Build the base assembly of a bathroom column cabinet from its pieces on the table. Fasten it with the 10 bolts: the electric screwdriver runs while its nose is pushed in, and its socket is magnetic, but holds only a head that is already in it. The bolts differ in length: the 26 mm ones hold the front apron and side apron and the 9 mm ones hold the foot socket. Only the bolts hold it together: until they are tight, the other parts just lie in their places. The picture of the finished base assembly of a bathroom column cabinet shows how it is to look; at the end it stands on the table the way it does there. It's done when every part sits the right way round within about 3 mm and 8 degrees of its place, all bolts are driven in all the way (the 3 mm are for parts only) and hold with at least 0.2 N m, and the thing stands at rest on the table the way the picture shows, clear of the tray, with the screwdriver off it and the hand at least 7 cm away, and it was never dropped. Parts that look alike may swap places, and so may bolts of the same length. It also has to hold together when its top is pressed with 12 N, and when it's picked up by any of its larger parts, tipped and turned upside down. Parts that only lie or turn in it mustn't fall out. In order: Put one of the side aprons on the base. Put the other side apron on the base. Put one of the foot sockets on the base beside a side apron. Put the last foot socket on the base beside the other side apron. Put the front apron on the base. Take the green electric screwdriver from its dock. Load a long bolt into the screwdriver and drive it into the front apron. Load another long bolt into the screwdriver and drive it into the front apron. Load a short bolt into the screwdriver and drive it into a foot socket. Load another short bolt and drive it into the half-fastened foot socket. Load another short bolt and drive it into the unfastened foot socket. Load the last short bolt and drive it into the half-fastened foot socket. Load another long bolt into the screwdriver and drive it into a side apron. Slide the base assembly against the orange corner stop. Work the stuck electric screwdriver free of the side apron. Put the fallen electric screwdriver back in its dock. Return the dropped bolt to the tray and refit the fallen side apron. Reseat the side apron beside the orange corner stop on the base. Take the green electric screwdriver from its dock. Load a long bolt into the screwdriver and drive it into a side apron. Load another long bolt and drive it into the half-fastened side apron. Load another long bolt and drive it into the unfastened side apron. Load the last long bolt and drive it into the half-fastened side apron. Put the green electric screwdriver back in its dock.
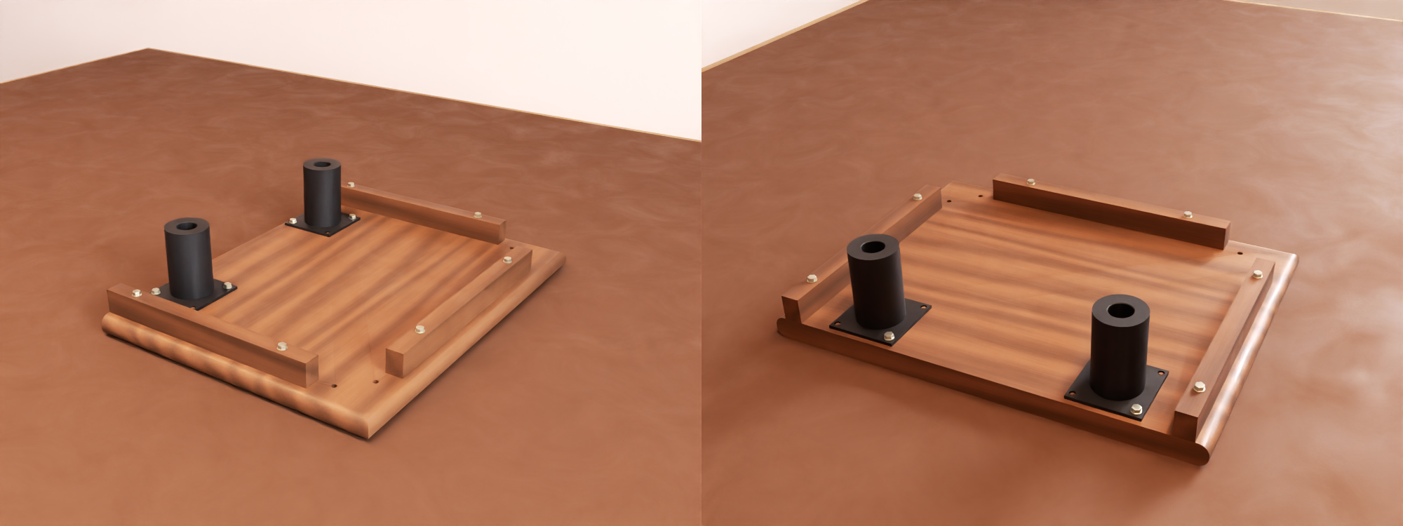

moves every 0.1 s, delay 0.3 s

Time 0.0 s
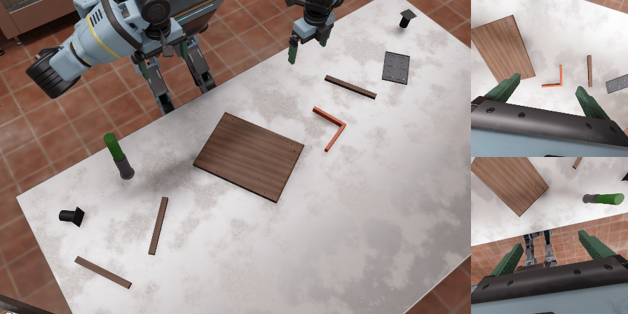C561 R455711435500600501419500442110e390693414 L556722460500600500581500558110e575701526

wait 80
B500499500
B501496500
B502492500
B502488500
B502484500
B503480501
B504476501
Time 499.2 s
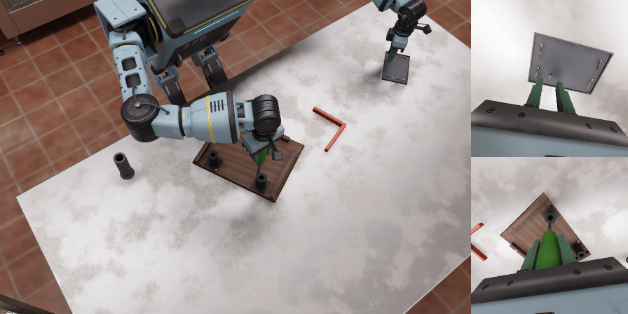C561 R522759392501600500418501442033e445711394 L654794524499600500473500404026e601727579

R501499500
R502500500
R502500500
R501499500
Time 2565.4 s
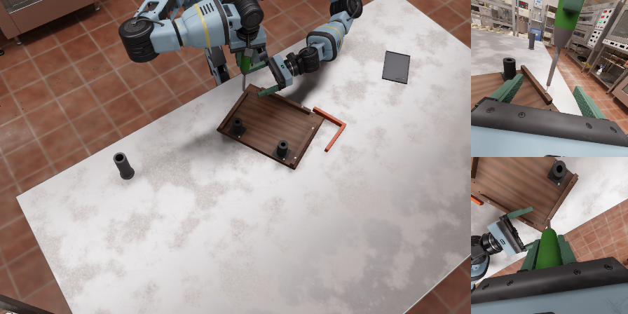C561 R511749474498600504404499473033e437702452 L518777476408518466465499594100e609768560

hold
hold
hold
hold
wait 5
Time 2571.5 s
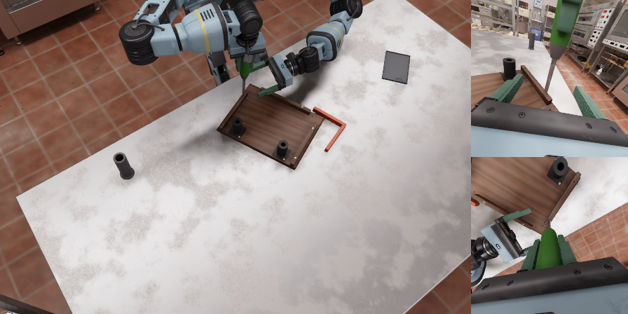C561 R511755474499600504404500473033e437705452 L517777476408518466465499594100e609768560

hold
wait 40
R500499500499500500500
hold
R500498500
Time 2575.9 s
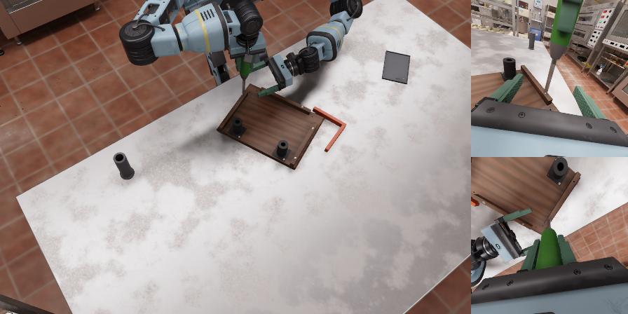C561 R510755474498600504404500473033e437705452 L517777476408518466465499594100e609768560

hold
hold
hold
hold
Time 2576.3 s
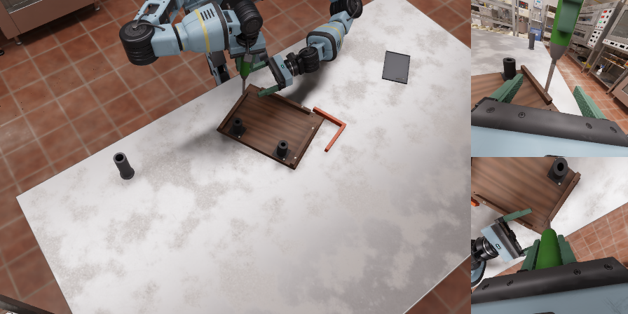C561 R510755474499600503404500473033e437705452 L517777476408518466465499594100e609768560

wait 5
R500500500
R500501500
R500501500
R500499500
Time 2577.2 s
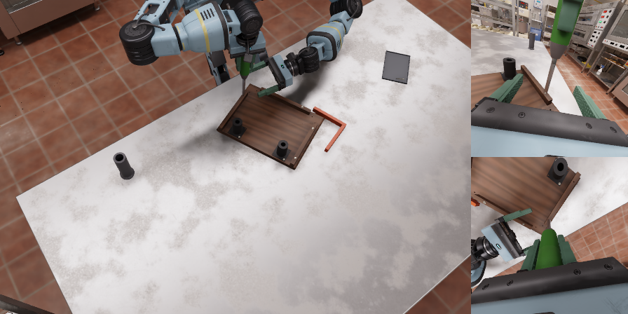C561 R511755474499600503404500473033e437705452 L518777476408518466465499594100e609768560

hold
hold
hold
hold
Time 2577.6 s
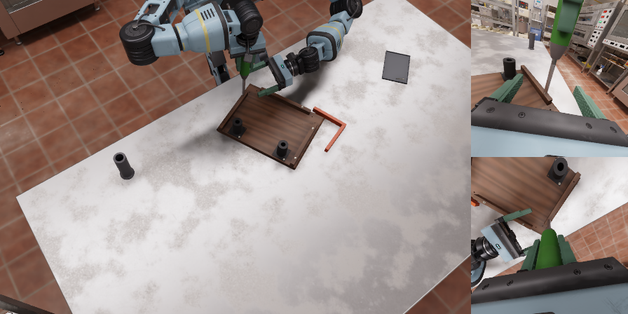C561 R511755474499600503404499473033e437705452 L518777476408518466465499594100e609768560

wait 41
R500499501
hold
hold
hold
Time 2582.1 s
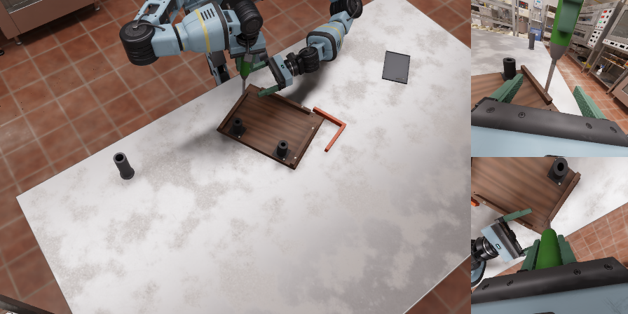C561 R511755474499600503404499473033e437705452 L517777476408518466465499594100e609768560

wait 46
R500500500
R500502500
R500504500
R499505500
hold
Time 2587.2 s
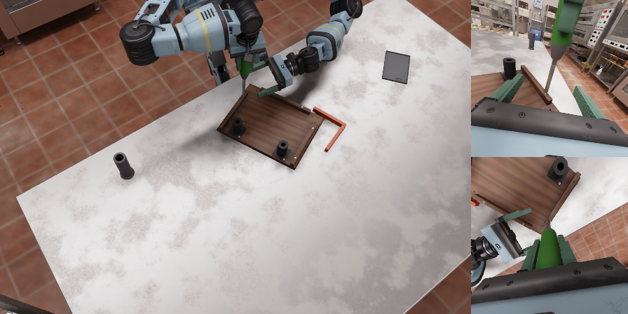C561 R511755474498600503404499473033e437705452 L517777476408518466465499594100e609768560

hold
R500503500
R500504500
hold
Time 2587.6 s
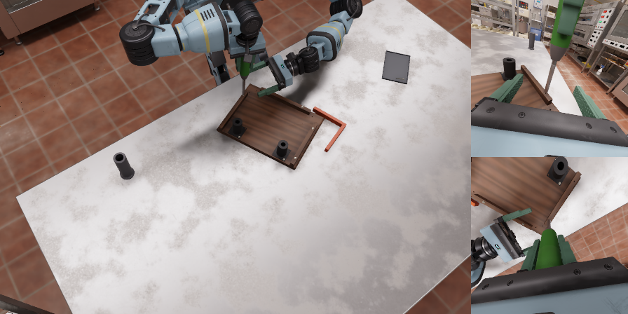C561 R510755474499600503404500473033e437705452 L517777476408518466465499594100e609768560

hold
R500504500
hold
hold
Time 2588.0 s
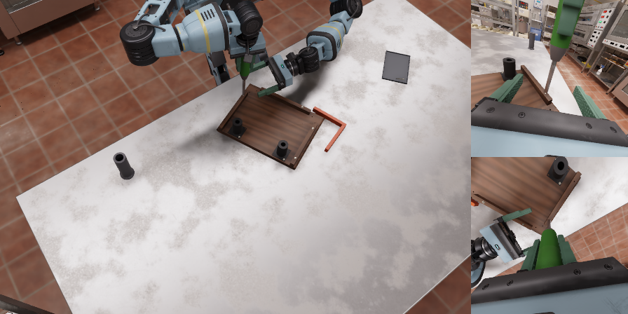C561 R511756474499600503404499473033e437706452 L517777476408518466465499594100e609768560

hold
R499504500
hold
hold
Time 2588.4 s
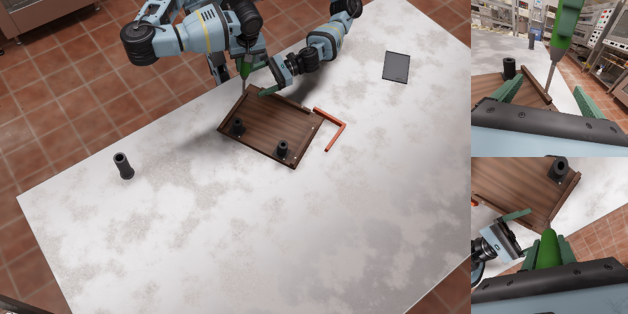C561 R511756474498600503404499473033e437706452 L517777476408518466465499594100e609768560

hold
hold
hold
hold
